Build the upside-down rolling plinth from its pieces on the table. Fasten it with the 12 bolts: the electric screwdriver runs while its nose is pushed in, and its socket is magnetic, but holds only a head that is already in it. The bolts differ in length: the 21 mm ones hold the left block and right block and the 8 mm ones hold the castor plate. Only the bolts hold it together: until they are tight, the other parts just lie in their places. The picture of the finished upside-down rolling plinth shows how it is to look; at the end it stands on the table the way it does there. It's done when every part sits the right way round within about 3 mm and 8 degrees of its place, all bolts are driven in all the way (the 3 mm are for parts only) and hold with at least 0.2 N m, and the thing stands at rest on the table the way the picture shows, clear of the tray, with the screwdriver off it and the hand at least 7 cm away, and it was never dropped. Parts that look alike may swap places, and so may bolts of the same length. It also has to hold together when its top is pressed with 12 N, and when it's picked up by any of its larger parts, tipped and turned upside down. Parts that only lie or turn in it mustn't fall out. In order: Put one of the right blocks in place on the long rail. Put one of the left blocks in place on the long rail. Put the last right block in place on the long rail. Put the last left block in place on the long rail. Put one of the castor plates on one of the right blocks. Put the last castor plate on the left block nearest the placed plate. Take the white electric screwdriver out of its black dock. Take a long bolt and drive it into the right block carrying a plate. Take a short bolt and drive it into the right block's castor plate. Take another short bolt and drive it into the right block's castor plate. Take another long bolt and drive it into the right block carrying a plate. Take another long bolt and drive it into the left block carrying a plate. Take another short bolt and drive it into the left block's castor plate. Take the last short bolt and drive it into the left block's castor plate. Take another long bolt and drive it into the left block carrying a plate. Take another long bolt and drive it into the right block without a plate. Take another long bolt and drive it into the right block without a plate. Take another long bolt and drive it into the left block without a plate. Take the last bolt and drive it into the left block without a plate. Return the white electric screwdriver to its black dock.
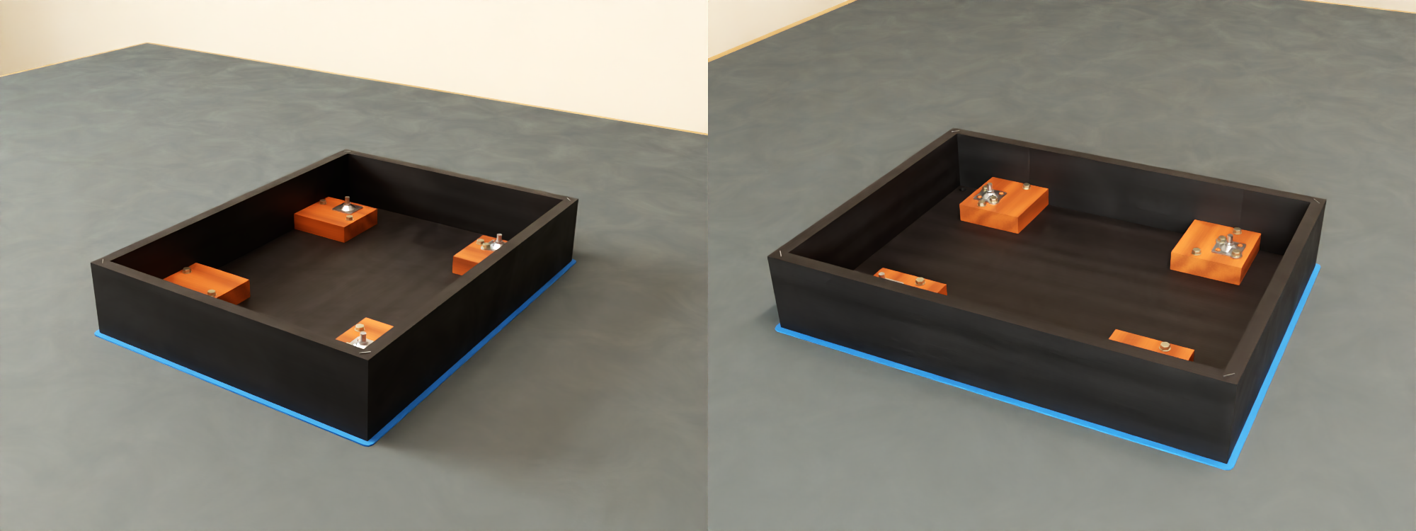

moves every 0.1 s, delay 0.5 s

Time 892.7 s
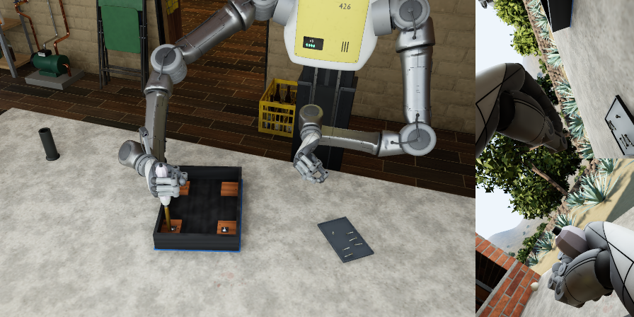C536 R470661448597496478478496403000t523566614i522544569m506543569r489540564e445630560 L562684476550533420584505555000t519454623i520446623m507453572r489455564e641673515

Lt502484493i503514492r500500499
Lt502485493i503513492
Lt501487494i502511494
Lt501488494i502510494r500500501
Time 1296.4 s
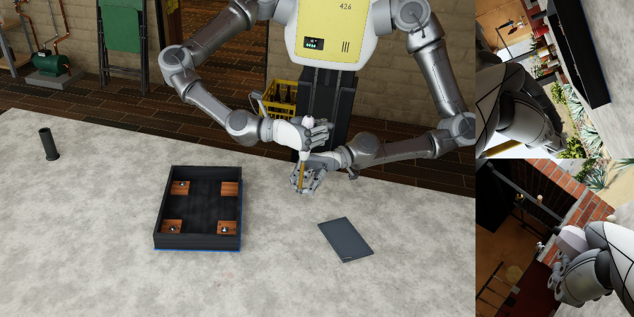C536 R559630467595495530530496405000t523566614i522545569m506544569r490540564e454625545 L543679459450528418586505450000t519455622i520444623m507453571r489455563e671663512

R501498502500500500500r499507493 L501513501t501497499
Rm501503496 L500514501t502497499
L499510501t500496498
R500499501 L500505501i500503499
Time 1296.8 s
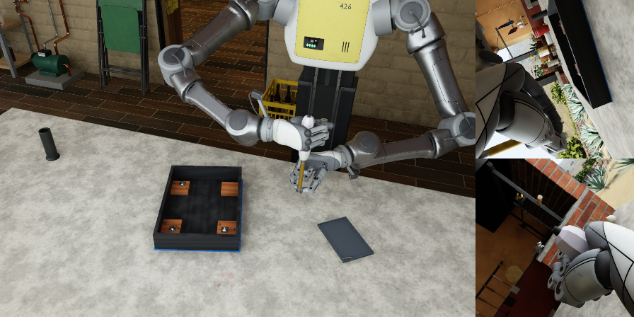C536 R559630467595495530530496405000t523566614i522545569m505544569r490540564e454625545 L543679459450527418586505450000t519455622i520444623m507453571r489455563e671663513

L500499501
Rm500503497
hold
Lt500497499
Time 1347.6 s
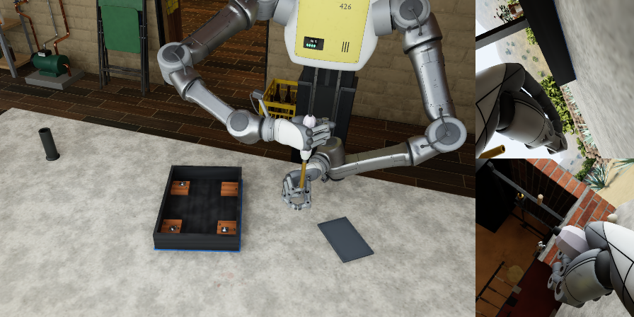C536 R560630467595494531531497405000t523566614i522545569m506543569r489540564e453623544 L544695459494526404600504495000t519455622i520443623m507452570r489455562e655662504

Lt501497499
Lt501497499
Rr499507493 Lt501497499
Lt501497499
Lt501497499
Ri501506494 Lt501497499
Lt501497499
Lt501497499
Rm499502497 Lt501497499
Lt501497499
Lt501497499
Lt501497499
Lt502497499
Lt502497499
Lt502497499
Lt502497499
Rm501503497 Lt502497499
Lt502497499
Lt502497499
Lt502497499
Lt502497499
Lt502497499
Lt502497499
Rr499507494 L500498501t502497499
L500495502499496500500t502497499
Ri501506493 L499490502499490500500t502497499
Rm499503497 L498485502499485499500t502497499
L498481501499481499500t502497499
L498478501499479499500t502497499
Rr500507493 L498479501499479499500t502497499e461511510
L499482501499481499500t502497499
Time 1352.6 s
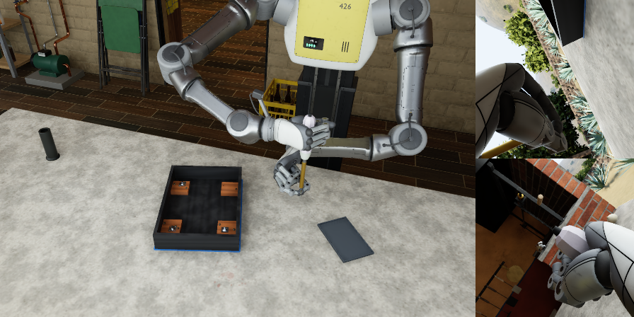C536 R560630467595494531531497405000t523566614i522545569m505544569r490540564e453623544 L545682460541523412590502542000t519455622i520443623m507453570r489455562e632671512

Ri501506494 Lt502497499
Lt502498499
Lt502498499
Lt502498499
Lt502497499
Lt502497499
Lt502497499
Lt502497499
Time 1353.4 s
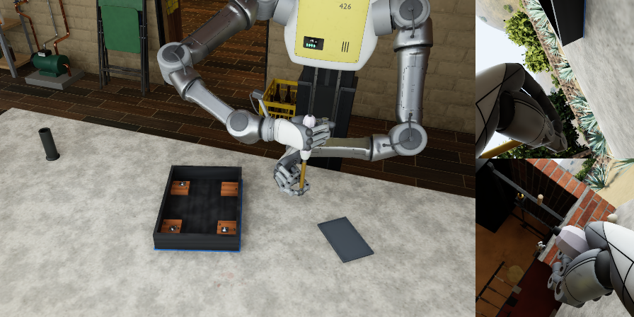C536 R560630467595494531531497405000t523566614i522545569m506544569r489540564e453623544 L545682460541523412590502542000t519455622i520443623m507453570r489455562e632671512

Lt502498499
Lt502498499
Lt502498499
Ri501506493m499503496 Lt502497499
Lt502497499
Lt502497499
Lt502498499i501503498
Lt502498499
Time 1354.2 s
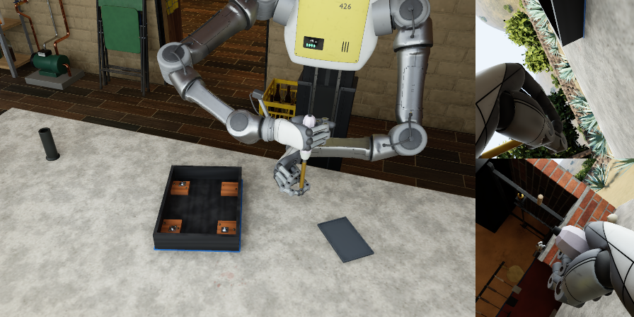C536 R560630467595494531531497405000t523566614i522545569m506544569r489540564e453623544 L545682460541523412590502542000t519455622i520443623m507453570r489455562e632671512

Lt501498499
Lt501497499
Rm501503497 Lt501497499
Lt501497499
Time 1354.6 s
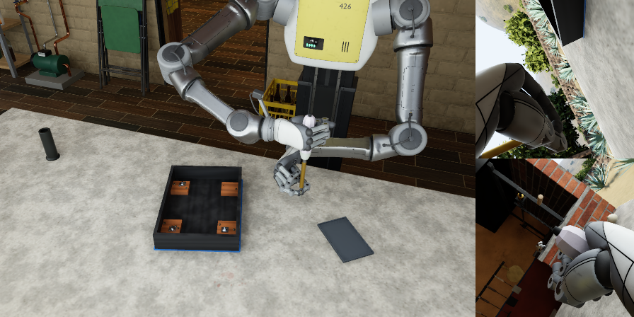C536 R560630467595494531531497405000t523566614i522544569m505543569r489540564e453623544 L545682460541523412590502542000t519455622i520443623m507453570r489455562e632671512

Rr500507494 Lt501498499
Lt501498499
Ri501506494 Lt501498499
Lt501497499
Lt501497499
Lt501497499
Lt501497499
Lt501497499
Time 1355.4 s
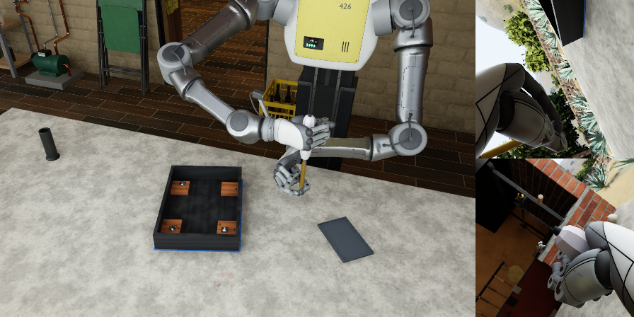C536 R560630467595494531531497405000t523566614i522544569m506543569r490540564e453623544 L545682460541523412590502542000t519455622i520443623m507453570r489455562e632671512

Rm499503497 Lt501497499
Rr499507494 Lt501497499
Lt501497499
Lt501497499
Lt501498499
Rr499507493 Lt501498499
Ri500507494 Lt501497499
Rm501504497 Lt501497499
Lt501497499
Lt501497499
Rm500503497 Lt501497499
Lt501497499
Ri501506494 Lt501497499
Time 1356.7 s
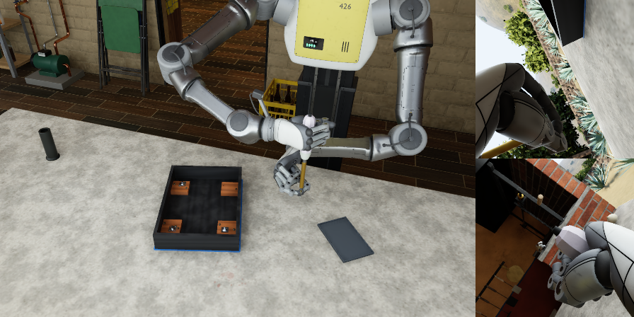C536 R560630467595494531531497405000t523566614i522545569m506544569r489540564e453623544 L545682460541523412590502542000t519455622i520443623m507453570r489455562e632671512

Lt501497499
Lt501497499
Lt501498499
L501498501t501498499
Rm500503496 L500495501500499500500t501497499
L500493501501499501500t502497499
L500493501501499501500t502497499
Rr500507493 L501493500t502497499
L501493500t502497499
L501494501t502497499
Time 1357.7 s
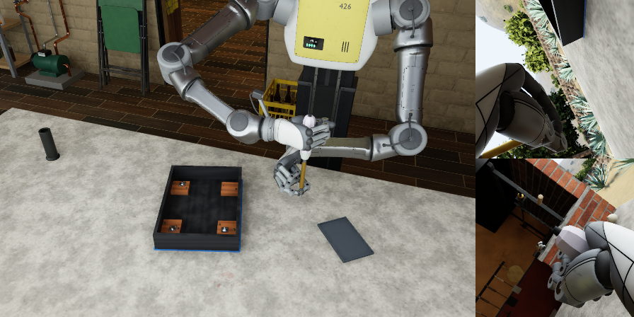C536 R560630467595494531531497405000t523566614i522545569m506544569r489540564e453623544 L545681460541523412590502543000t519455622i520443623m507453570r489455562e631671512

L501496501t502497499
Lt502497499
Lt502497499
Ri501506493 L501500501t502497499
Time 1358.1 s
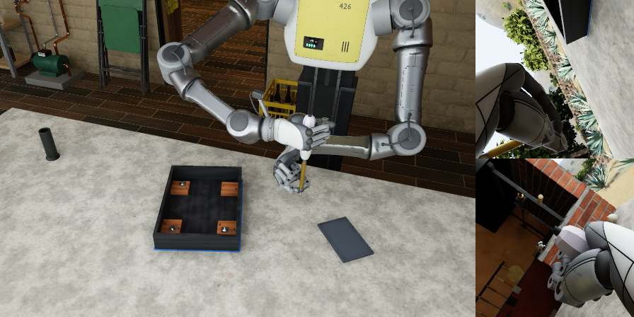C536 R560630467595494531531497405000t523566614i522545569m506544569r489540564e453623544 L544678460542524412590503544000t519455622i520443623m507453570r489455562e631670511

L501506501t502497499
L501511501t502497499
L500514501t502497499
R501498501 L500513501t502497499
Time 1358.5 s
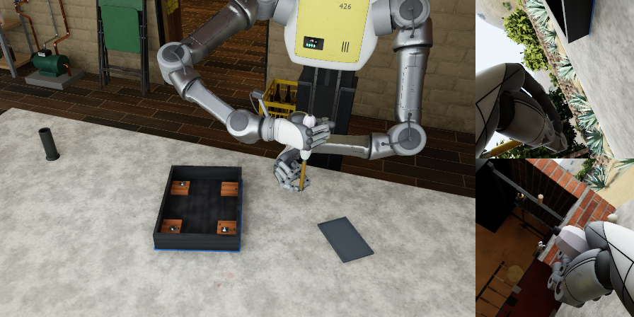C536 R560629467595494531531497405000t523566614i522545569m506544569r490540564e453623544 L545678460542524412590503544000t519455622i520443623m507453570r489455562e631670511

L501507501t502497499
Lt502497499
Rm500503497 Lt502497499
Lt502497499
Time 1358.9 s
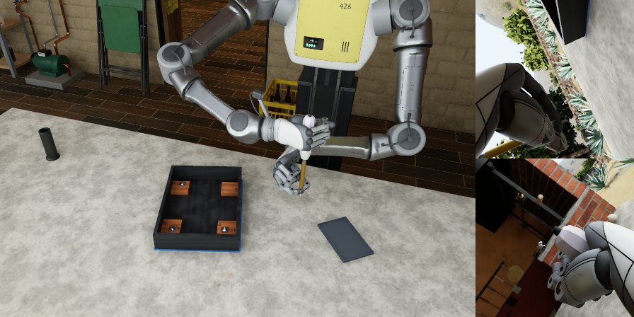C536 R560630467595494531531497405000t523566614i522544569m506544569r490540564e453623544 L544682460542524412590503544000t519454622i520443623m507453570r489455562e631671513

Lt502497499
Lt502497499
Rr499507493 Lt502497499
Lt502497499
Lt502497499
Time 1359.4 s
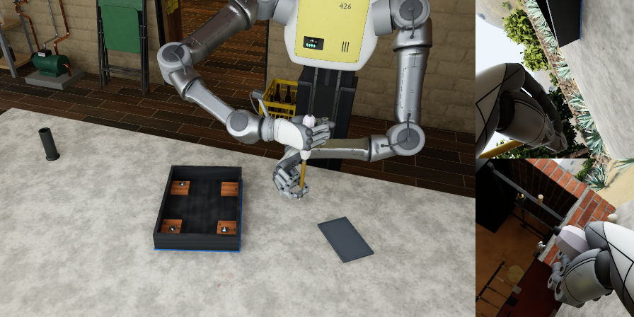C536 R560629467595494531531497405000t523566614i522545569m506544569r489540564e453623544 L544684460542524412590503544000t519454622i520443623m507453570r489455562e631672513

Lt502497499
Lt502497499
Lt502497499
Ri501507494 Lt502497499
Lt502497499
Lt502497499
Lt502497499
Lt502497499
Lt502497499
Lt502497499
Lt502497499
Lt502497499
Lt502497499
Rr499507494 Lt502497499
Lt502497499
Lt502497499
Lt502497499
Lt502497499
Lt502497499
Ri500506494 Lt502497499
Rr500507493 Lt502497499
Lt502497499
Lt502497499
Lt502497499
Lt502497499
Lt502497499
Lt502497499
Lt502497499
Ri501506493 Lt502497499
Lt502497499
Lt502497499
Lt502497499
Lt502497499
Lt502497499
Lt502497499
Rm499502497 Lt502497499
Lt502497499
Lt502497499
Lt502497499
Rm500503497r499507493 Lt502497499
Lt502497499
Lt502497499
Rm501503497 Lt502497499
